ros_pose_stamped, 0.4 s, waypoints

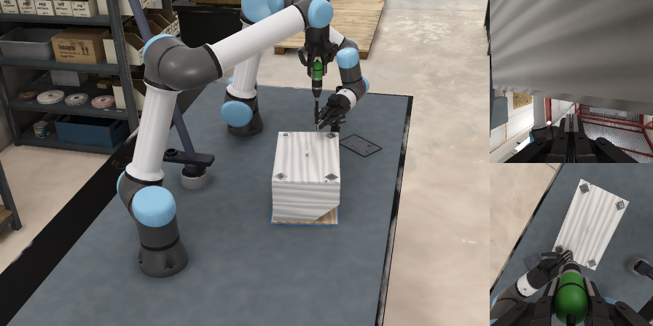R 416 114 415, 0 0 -100, -84 -55 0, 35. L 424 135 207, -34 -93 -11, 94 -34 0, 2. Camera 736 -1582 1143, -28 80 -53, 95 29 -6
right_pose: {position: {x: 0.4159, y: 0.1145, z: 0.4148}, orientation: {x: -0.880, y: 0.475, z: -0.002, w: 0.000}}
right_gripper: {position: 0.0348}
left_pose: {position: {x: 0.4244, y: 0.1346, z: 0.2068}, orientation: {x: 0.611, y: 0.426, z: -0.546, w: 0.383}}
left_gripper: {position: 0.0017}

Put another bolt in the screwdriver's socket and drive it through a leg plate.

right_pose: {position: {x: 0.4159, y: 0.1143, z: 0.4148}, orientation: {x: -0.882, y: 0.472, z: -0.002, w: 0.000}}
right_gripper: {position: 0.0250}
left_pose: {position: {x: 0.4244, y: 0.1346, z: 0.2068}, orientation: {x: 0.611, y: 0.425, z: -0.547, w: 0.383}}
left_gripper: {position: 0.0157}
